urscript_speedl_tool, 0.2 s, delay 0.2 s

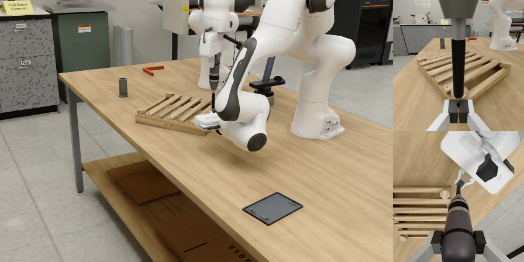R 72 354 1477, 1 100 0, -41 0 -91, 35. L 77 539 1467, -44 0 90, 90 0 44, 2. Camera 658, 1 38 92, 100 -3 0

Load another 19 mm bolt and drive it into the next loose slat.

speedl(in_tool([0.000, -0.001, 0.017, 0.00, 0.00, 0.00]), a=5) # right
rq_move(255) # right
speedl(in_tool([0.003, 0.001, 0.000, 0.00, 0.00, 0.00]), a=5) # left
rq_move(255) # left
